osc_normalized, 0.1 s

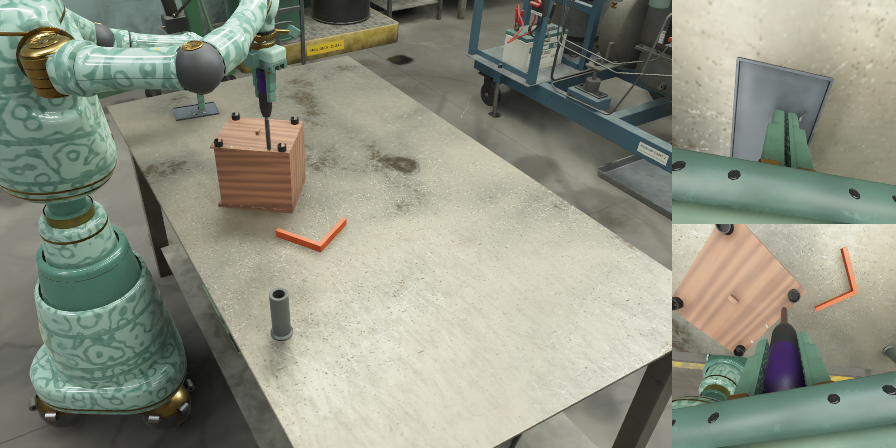R 488 -248 1096, -1 0 -100, 34 -94 0, 30. L 503 418 786, 0 0 -100, -16 -99 0, 2. Base. Camera 7 -1523 1711, 37 71 -59, 88 -47 -1

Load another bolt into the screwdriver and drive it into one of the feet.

[0.000, 0.000, 0.000, 0.000, 0.000, 0.000, 1.00, -0.002, -0.046, 0.043, -0.063, 0.012, 0.070, 0.90, 0.000, 0.000, 0.000]
